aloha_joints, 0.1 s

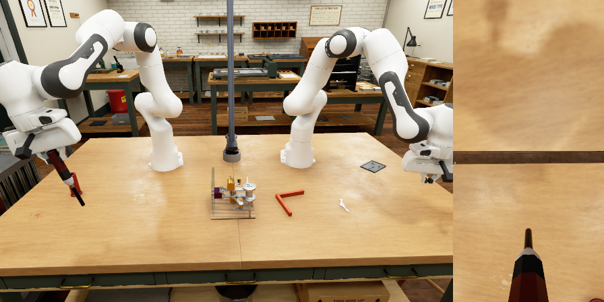R joints -28 6 3 113 12 67 -32, 580 -566 315, 0 22 -98, 2 -97 -22, 28. L joints -34 18 -6 126 3 37 -55, 486 719 144, 0 0 -100, -21 -98 0, 9. Camera 1300 -54 674, -90 2 -43, 2 100 -1
[-0.597, 0.310, -0.103, 2.194, 0.054, 0.644, -0.952, 0.11, -0.492, 0.104, 0.054, 1.971, 0.211, 1.172, -0.550, 0.35]

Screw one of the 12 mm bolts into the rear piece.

[-0.651, 0.321, -0.140, 2.213, 0.078, 0.616, -0.966, 0.12, -0.448, 0.107, 0.096, 1.972, 0.251, 1.160, -0.547, 0.00]
